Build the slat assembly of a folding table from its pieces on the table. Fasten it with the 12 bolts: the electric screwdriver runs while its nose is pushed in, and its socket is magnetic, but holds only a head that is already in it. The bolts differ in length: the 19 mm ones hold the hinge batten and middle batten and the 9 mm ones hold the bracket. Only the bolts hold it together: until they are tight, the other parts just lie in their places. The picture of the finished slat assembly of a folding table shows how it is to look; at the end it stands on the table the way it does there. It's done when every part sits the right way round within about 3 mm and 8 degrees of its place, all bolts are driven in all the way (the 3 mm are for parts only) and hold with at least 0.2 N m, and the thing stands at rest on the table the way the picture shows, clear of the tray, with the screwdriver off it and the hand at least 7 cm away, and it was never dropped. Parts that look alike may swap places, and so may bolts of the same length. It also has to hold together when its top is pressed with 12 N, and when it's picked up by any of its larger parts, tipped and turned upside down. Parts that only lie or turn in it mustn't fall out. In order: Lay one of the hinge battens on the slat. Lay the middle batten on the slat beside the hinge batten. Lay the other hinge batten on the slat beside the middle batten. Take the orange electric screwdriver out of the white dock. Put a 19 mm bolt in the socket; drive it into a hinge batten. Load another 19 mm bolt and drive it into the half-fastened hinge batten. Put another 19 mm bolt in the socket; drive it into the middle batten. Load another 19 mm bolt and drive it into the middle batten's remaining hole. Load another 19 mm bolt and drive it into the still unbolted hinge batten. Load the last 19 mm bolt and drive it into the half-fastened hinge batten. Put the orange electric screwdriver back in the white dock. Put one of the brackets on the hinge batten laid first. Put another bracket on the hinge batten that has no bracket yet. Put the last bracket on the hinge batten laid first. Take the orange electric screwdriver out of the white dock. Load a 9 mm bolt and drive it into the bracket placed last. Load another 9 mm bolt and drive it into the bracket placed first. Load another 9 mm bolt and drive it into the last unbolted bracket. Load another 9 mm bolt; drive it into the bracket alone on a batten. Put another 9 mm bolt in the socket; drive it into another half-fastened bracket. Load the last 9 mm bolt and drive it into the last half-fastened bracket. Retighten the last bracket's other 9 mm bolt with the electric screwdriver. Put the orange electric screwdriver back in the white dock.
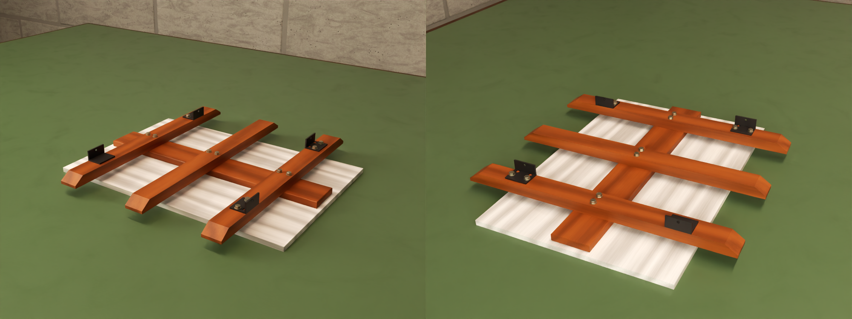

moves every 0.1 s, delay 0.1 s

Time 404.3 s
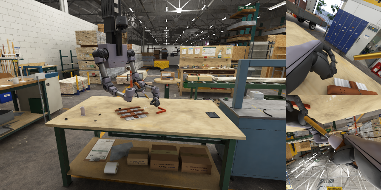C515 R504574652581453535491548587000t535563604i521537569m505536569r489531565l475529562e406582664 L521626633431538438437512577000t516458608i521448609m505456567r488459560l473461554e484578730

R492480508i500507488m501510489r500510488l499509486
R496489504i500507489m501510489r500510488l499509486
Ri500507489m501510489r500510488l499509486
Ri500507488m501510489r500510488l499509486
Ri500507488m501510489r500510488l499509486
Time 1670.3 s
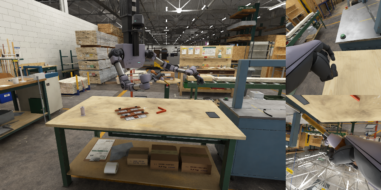C515 R544537605574441533521566572000t535563603i521537568m505536568r489532564l475529562e458572632 L679594729503598482407496462002t515466609i522441610m505457574r489460566l473463560e580540770

Ri498509489m503510489r502512488l501511484 B545463460
Ri498509489m503510489r502512488l501511484 B546462458
Ri498509489m503510490r502512488l501511484 B544464461
Ri498510489m503510490r502512488l501511484 B539468465
Ri498510489m503510490r502512488l501511484 B530476473
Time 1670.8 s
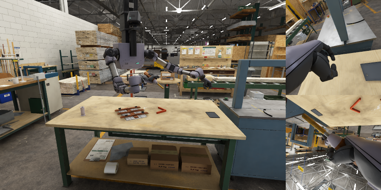C515 R526536565578441523531567568000t535563603i521537568m505536568r489532564l475529562e445572606 L677594668500598481403496476002t515466609i522441610m505457574r489460566l473463560e585541725

Ri498509489m503510490r502512488l501511484 B518486483
Ri498509489m503510489r502512488l501511485
Ri498509489m503510489r502512488l501511485
Ri498510489m503510489r502512488l501511484
Ri498510489m503510490r502512488l501511484
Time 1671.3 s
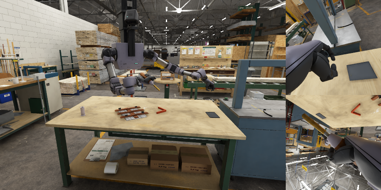C515 R520536555578441520534567566000t535563603i521537568m505536568r489532564l475529562e440572596 L675594652500598482402496480002t515466609i522441610m505457574r489460566l473463560e586541708

Ri498509489m503510490r502512488l501511484
Ri498509489m503510490r502512488l501511484
Ri498509489m503510490r502512488l501511484
Ri498510489m503510489r502512488l501511484
Ri498510489m503510489r502512488l501511484
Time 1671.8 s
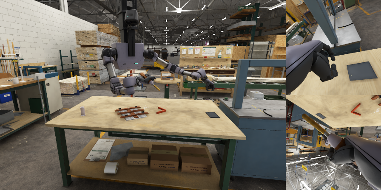C515 R520536555578441520534567566000t535563603i521537568m505536568r489532564l475529562e440572596 L675594652499598481402496480002t515466609i522441610m505457574r489460566l473463560e586541708

Ri498509489m503510489r502512488l501511484
Ri498509489m503510490r502512488l501511485
R500501500i498509489m503510490r502512488l501511485 L500501500
R500505500i498509488m503510490r502512488l501511484e500506500 L500506500
R500512500i498509488m503510489r502512488l501511484e500513500 L500512500e500513500
R500518500i498510489m503510489r502512488l501511484e500520499 L500519500e500520500
R501522500i498510489m503510490r502512488l501511484e501524499 L500523499e500524500
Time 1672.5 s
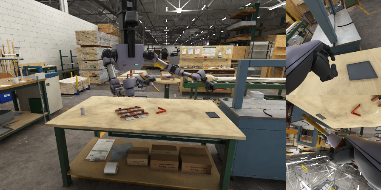C515 R520540555579441519534567566000t535563603i521537568m505536568r489532564l475529562e439575596 L675598652499598481402495480002t515466609i522441610m505457574r489460566l473463560e586543708

R501528500i498510489m503510490r502512488l501511485e501529499 L500529499e500529500
R500532500i498510489m503510490r502512488l501511485e500534499 L500533500e500533501
R500534500i498510489m503510490r502512488l501511484e500538499 L500534500e501535502
R500536499i498509489m503510489r502512488l501511484e501543498 L500537500e502539503
R501537499i498509489m503510489r502512488l501511484e502547496 L500538499e504541504
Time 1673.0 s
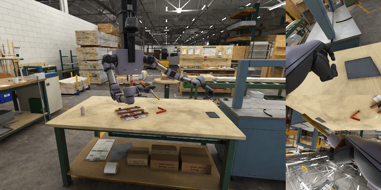C515 R520556555578441519534567566000t535563603i521537568m505536568r489532564l475529562e439587597 L675613652500598481402496480002t515466609i522441610m505457574r489460566l473463560e585557707

R500535499i498510489m503510489r502512488l501511484e503550495 L501536499e506541506
R501532500i498510489m503510490r502512488l501511484e504552494 L501533499e507539508
R501527500i498510489m503510490r502512488l501511484e505551493 L501528500e509536511
R501522500i498509489m503510490r502512488l501511484e505549492 L501524499e510532512
R500517499i498509489m503510490r502512488l501511484e505544492 L501518499e510528512
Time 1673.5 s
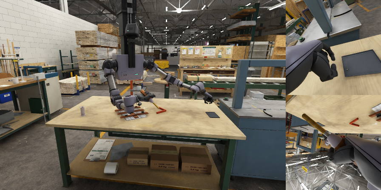C515 R520573555578441519534567566000t535563603i521537568m505536568r489532564l475529562e438601598 L675630652500598481402496480002t515466609i522441610m505457574r489460566l473463560e583573705

R500511499i498510489m503510490r502512488l501511484e505538492 L501512499e510521511
Ri498510489m503510489r502512488l501511484e505528492 Le510513511
Ri498510489m503510489r502512488l501511484e504519494 Le508507508
Ri498509489m503510489r502512488l501511485
Ri498509489m503510490r502512488l501511485
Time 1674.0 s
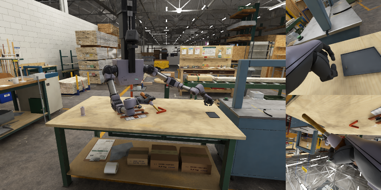C515 R520577555579441519534567566000t535563603i521537568m505536568r489532564l475529562e439612596 L675635652500598481402496480002t515466609i522441610m505457574r489460566l473463560e586581708

Ri498510489m503510490r502512488l501511484
Ri498510489m503510490r502512488l501511484
Ri498510489m503510489r502512488l501511484
Ri498509489m503510489r502512488l501511484
Ri498509489m503510489r502512488l501511484
Ri498509489m503510490r502512488l501511484
Ri498510489m503510490r502512488l501511485
Ri498510489m503510490r502512488l501511485
Ri498509489m503510490r502512488l501511484
Ri498509489m503510489r502512488l501511484
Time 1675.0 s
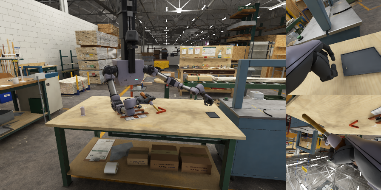C515 R520577555578441519534567566000t535563603i521537568m505536568r489532564l475529562e440613596 L675634652499598481402496480002t515466609i522441610m505457574r489460566l473463560e586581708

Ri498509489m503510489r502512488l501511484
Ri498510489m503510489r502512488l501511484
Ri498510489m503510490r502512488l501511484
Ri498509489m503510490r502512488l501511484
Ri498509489m503510490r502512488l501511485
Ri498509489m503510490r502512488l501511485
Ri498510489m503510489r502512488l501511484
Ri498510489m503510489r502512488l501511484
Ri498509489m503510489r502512488l501511484
Ri498509489m503510490r502512488l501511484
Ri498509489m503510490r502512488l501511484
Ri498510489m503510490r502512488l501511484
Ri498510489m503510490r502512488l501511484
Ri498509489m503510490r502512488l501511484
Ri498509489m503510489r502512488l501511484
Ri498509489m503510489r502512488l501511485
Ri498510489m503510489r502512488l501511485
Ri498510489m503510490r502512488l501511484
Ri498509489m503510490r502512488l501511484
Ri498509489m503510490r502512488l501511484
Ri498509488m503510489r502512488l501511484
Ri498510488m503510489r502512488l501511484
Ri498510489m503510490r502512488l501511484
Ri498510489m503510490r502512488l501511485
Ri498510489m503510490r502512488l501511485
Ri498510489m503510490r502512488l501511484
Ri498509489m503510489r502512488l501511484
Ri498509489m503510489r502512488l501511484
Ri498510489m503510489r502512488l501511484
Ri498510489m503510490r502512488l501511484
Ri498510489m503510490r502512488l501511484 L499501499t500502500i500498500
Ri498509489m503510490r502512488l501511485 L494504497503502502500t500505500i500495500
Ri498509489m503510490r502512488l501511485 L488508495506503505500t500509500i501492500
Ri498510489m503510489r502512488l501511484 L485509493507504506500t500511500i501490500
Ri498510489m503510489r502512488l501511484 L484509494507504506500t500511501i501489500
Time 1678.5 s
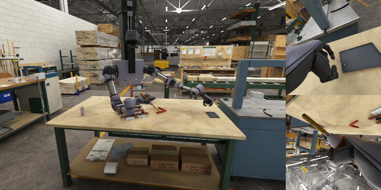C515 R520577555578441519534567566000t535563603i521537568m505536568r489532564l475529562e440613596 L671637651495599486402492482011t515472608i523435610m505457574r489460566l473463560e585583706

Ri498510489m503510489r502512488l501511484 L485509495507504505500t500512502i501489501
Ri498509489m503510490r502512488l501511484 L486511496507503505500t500511505i501489505
Ri498509489m503510490r502512488l501511484 L490514496505502504500t500511509i501490509
Ri498510489m503510490r502512488l501511484 L494515498503501502500t500508509i500493509
Ri498510489m503510490r502512488l501511484 L497514499i500495507
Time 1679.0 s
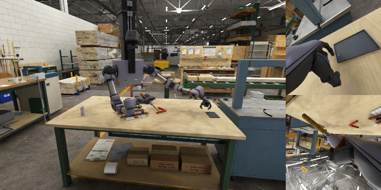C515 R520577555578441519534567566000t535563603i521537568m505536568r489532564l475529562e440613596 L665642649486599497402486486038t515490616i524417617m505457574r489460566l473463560e583589700

Ri498510489m503510490r502512488l501511484 L499511500
Ri498509489m503510489r502512488l501511484 L499507498t500501501
Ri498509489m503510489r502512488l501511485 L498503497
Ri498510489m503510489r502512488l501511485 L498503496
Ri498510489m503510490r502512488l501511484 L497504496
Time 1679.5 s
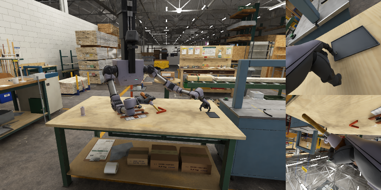C515 R520577555578441520534567566000t535563603i521537568m505536568r489532564l475529562e440613596 L664646648487599498402486486043t515493620i524414622m505457574r489460566l473463560e581592698

Ri498510489m503510490r502512488l501511484 L497504496
Ri498509489m503510490r502512488l501511484 L497503496
Ri498509489m503510490r502512488l501511484 L499501496
R501499500i498510489m503510489r502512488l501511484 L499501496
Ri498510489m503510489r502512488l501511484 L498501496
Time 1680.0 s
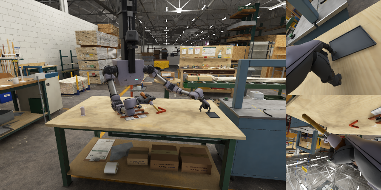C515 R520577555578441519534567566000t535563603i521537568m505536568r489532564l475529562e440613596 L663647646487599498402486486043t515493620i524414622m505457574r489460566l473463560e580594696

Ri498510489m503510489r502512488l501511484 L498501495
Ri498509489m503510490r502512488l501511485 L499501494
Ri498509489m503510490r502512488l501511485 L499501494
Ri498509489m503510490r502512488l501511484 L500501495
Ri498510489m503510489r502512488l501511484 L501501496i500499499
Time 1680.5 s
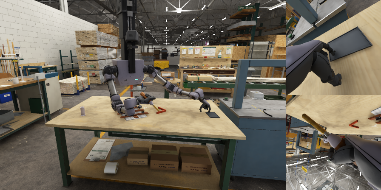C515 R520577555578441519534567566000t535563603i521537568m505536568r489532564l475529562e440613596 L663647644487599498402486486043t515493620i524414622m505457574r489460566l473463560e580595694

Ri498510489m503510489r502512488l501511484 L502501496
Ri498510489m503510490r502512488l501511484 L501501495
Ri498509489m503510490r502512488l501511484 L502501495i500499500
Ri498509489m503510490r502512488l501511484 L503500496i500499501
Ri498509489m503510490r502512488l501511484 L503500497
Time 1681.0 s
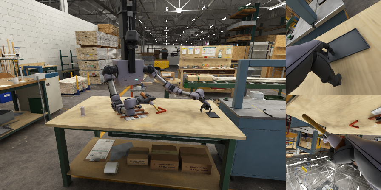C515 R520577555578441519534567566000t535563603i521537568m505536568r489532564l475529562e440613596 L664647642486599498402486486043t515493620i524414621m505457574r489460566l473463560e580596690

Ri498510489m503510489r502512488l501511485 L502500498
Ri498510489m503510489r502512488l501511485 L501497499
Ri498509489m503510489r502512488l501511484 L501493499t500498497i500501497
Ri498509489m503510490r502512488l501511484 L502488500t501495492i500506492
Ri498509489m503510490r502512488l501511484 L504486501499500499500t500492489i499509489
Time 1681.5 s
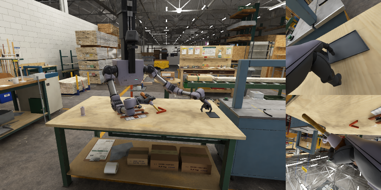C515 R520577555578441520534567566000t535563603i521537568m505536568r489532564l475529562e440613596 L664646641486599498402486486041t515492619i524415620m505457574r489460566l473463560e580595689

Ri498510489m503510490r502512488l501511484 L509491504497500498500t500490491i499510491
Ri498510489m503510490r502512488l501511484 L513498505495500497500t500489495i499510495
Ri498509489m503510489r502512488l501511484 L515501506495500496500t500489499i499510499
Ri498509489m503510489r502512488l501511484 L515500506494500496500t500490500i499510500
Ri498509489m503510489r502512488l501511485 L516500507494499496500t500490500i499510500
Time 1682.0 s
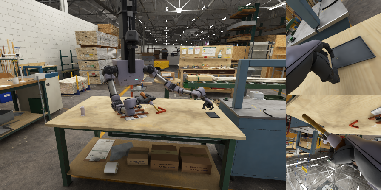C515 R520577555578441520534567566000t535563603i521537568m505536568r489532564l475529562e440613596 L670643643491599492401490487018t515477609i523431610m505457574r489460566l473463560e582593692

Ri498510489m503510490r502512488l501511485 L517499507494499495500i499505500
Ri498510489m503510490r502512488l501511484 L515500506494499495500i499505500
Ri498509489m503510490r502512488l501511484 L512501506495499496500t500496500i500504500
Ri498509489m503510490r502512488l501511484 L507501504497500497500t500504499i500504498l500500499
Ri498509489m503510490r502512488l501511484 Lt501494496i499512494m500500497r500500498l500500498
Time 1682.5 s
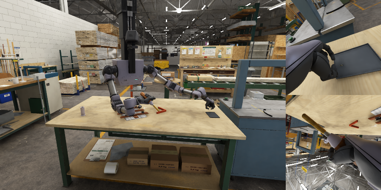C515 R520577555579441520534567566000t535563603i521537568m505536568r489532564l475529562e440613596 L677643646498598482401496486003t516467609i522441610m505457574r489460566l473463560e583590695

Ri498510489m503510489r502512488l501511484 Lt502484491i498518489r500500497l500500497
Ri498510489m503510489r502512488l501511484 Lt503481490i499517489m500500497r500500497
Ri498509489m503510489r502512488l501511484 Lt499503503i501491505m500500502r500500502l500500502
Ri498509489m503510490r502512488l501511485
Ri498509489m503510490r502512488l501511485 Ll500500502
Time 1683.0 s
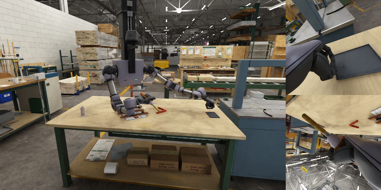C515 R520577555578441520534567566000t535563603i521537568m505536568r489532564l475529562e440613596 L678643646499598482401497487000t516461605i521448606m505457573r489460565l473463558e583590696

Ri498510489m503510490r502512488l501511484
Ri498510489m503510490r502512488l501511484 L501500500t500501501
Ri498509489m503510489r502512488l501511484
Ri498509489m503510489r502512488l501511484
Ri498509489m503510489r502512488l501511484
Ri498510489m503510490r502512488l501511484
Ri498510489m503510490r502512488l501511485
Ri498510489m503510490r502512488l501511485
Ri498509489m503510490r502512488l501511484
Ri498509488m503510489r502512488l501511484
Ri498509488m503510489r502512488l501511484
Ri498510489m503510489r502512488l501511484
Ri498510489m503510490r502512488l501511484
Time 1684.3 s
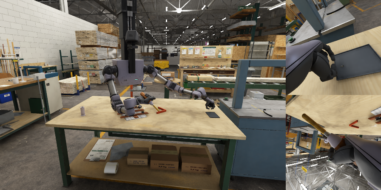C515 R520577555578441520534567566000t535563603i521537568m505536568r489532564l475529562e440613596 L678643646499598482401496487001t515466608i522442609m505457574r489460566l473463560e583590696

Ri498510489m503510490r502512488l501511485
Ri498510489m503510490r502512488l501511485
Ri498510489m503510490r502512488l501511484
Ri498510489m503510490r502512488l501511484
Ri498510489m503510490r502512488l501511484
Ri498510489m503510489r502512488l501511484
Ri498509489m503510489r502512488l501511484
Ri498509489m503510489r502512488l501511484
Ri498510489m503510490r502512488l501511484
Ri498510489m503510490r502512488l501511484
Ri498510489m503510490r502512488l501511485
Ri498510489m503510490r502512488l501511484
Ri498509489m503510489r502512488l501511484
Ri498509489m503510489r502512488l501511484
Ri498510489m503510489r502512488l501511484
Ri498510489m503510490r502512488l501511484
Ri498510489m503510490r502512488l501511485
Ri498509489m503510490r502512488l501511485
Ri498509489m503510490r502512488l501511484
Ri498510489m503510489r502512488l501511484
Ri498510489m503510489r502512488l501511484
Ri498510489m504510490r502512488l501511484
Ri498509489m504510490r502512488l501511484
Ri498509489m504510490r502512488l501511484
Ri498510489m504510490r502512488l501511484
Ri498510489m504510489r502512488l501511485
Ri498510489m504510489r502512488l501511485
Ri498509489m504510489r502512488l501511484
Ri498509489m504510490r502512488l501511484
Ri498509489m504510490r502512488l501511484
Ri498510489m504510490r502512488l501511484
Ri498510489m504510490r502512488l501511484
Ri498510489m504510490r502512488l501511484
Ri498509489m504510489r502512488l501511484
Ri498509489m504510489r502512488l501511484
Ri498509489m504510489r502512488l501511485
Ri498510489m504510490r502512488l501511485
Ri498510489m504510490r502512488l501511484
Ri498509489m504510490r502512488l501511484
Ri498509489m504510490r502512488l501511484
Ri498509489m504510489r502512488l501511484
Ri498510489m504510489r502512488l501511484
Ri498510489m504510489r502512488l501511484
Ri498510489m504510490r502512488l501511485
Ri498509489m504510490r502512488l501511485
Ri498509489m504510490r502512488l501511484
Ri498509488m504510490r502512488l501511484
Ri498510488m504510490r502512488l501511484
Ri498510489m504510489r502512488l501511484
Ri498510489m504510489r502512488l501511484
Ri498510489m504510490r502512488l501511484
Ri498510489m504510490r502512488l501511485
Ri498510489m504510490r502512488l501511485
Ri498510489m504510490r502512488l501511484
Ri498509489m504510489r502512488l501511484
Ri498509489m504510489r502512488l501511484
Ri498510489m504510489r502512488l501511484 L499501499
Ri498510489m504510490r502512488l501511484 L498506496500502500500
Ri498510489m504510490r502512488l501511484 L497513493500505501500
Ri498510489m504510490r502512488l501511484 L497516491500506501500
Ri498510489m504510490r502512488l501511484 L498515492500505500500
Ri498510489m504510490r502512488l501511484 L499511495
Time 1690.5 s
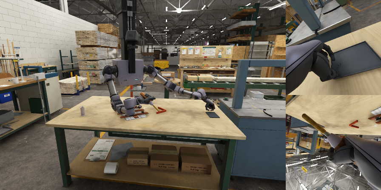C515 R520577555578441519534567566000t535563603i521537568m505536568r489532564l475529562e440613596 L677647644497598482400495492001t515466608i522442609m505457574r489460566l473463560e582592693

Ri498509489m504510489r502512488l501511485 L500508498
Ri498509489m504510489r502512488l501511485 L500506499
Ri498510489m504510489r502512488l501511484 L500505499
Ri498510489m504510490r502512488l501511484 L500503500
Ri498510489m504510490r502512488l501511484
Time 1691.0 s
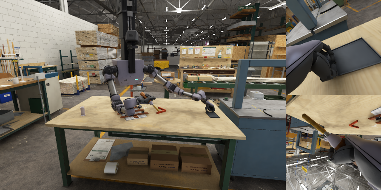C515 R520577555578441519534567566000t535563603i521537568m505536568r489532564l475529562e440613596 L676651642497598482400496495001t515466608i522442609m505457574r489460566l473463560e581594690

Ri498509489m504510490r502512488l501511484
Ri498509489m504510490r502512488l501511484
Ri498510489m504510490r502512488l501511484
Ri498510489m504510489r502512488l501511484
Ri498510489m504510489r502512488l501511484 L500501500
Ri498509489m504510489r502512488l501511485
Ri498509489m504510490r502512488l501511485 L500502499
Ri498510489m504510490r502512488l501511484
